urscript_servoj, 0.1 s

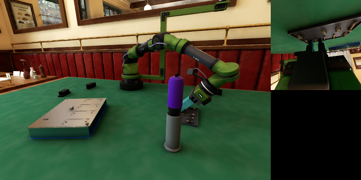R joints -56 69 12 49 -72 130 -63, 267 370 22, -7 -67 -74, 100 -10 0, 17. Camera 831 410 283, -86 -40 -31, -40 91 -4
servoj([-0.9822, 1.2059, 0.2180, 0.8563, -1.2502, 2.2636, -1.0956])
rq_move(209)

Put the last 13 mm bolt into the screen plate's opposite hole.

rq_move(255)
